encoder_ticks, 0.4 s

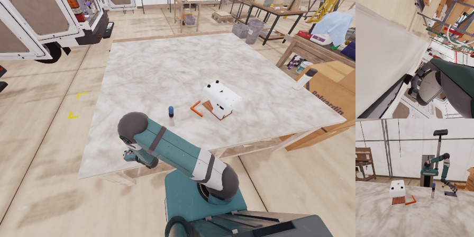R joints -57 58 126 -74 -81, 377 430 32, 89 28 -36, -33 94 -9, 0, tips 19 41 106, 19 54 107, 7 45 63. Torso joints 617. Base. Camera 13 161 800, 59 -10 -80, -17 -99 0
1400,2709,3479,1205,1122,0,19,41,106,19,54,107,7,45,63,617,0,0,2048

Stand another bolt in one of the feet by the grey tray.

1400,2716,3475,1203,1123,0,19,44,104,19,51,106,7,45,63,617,0,0,2048
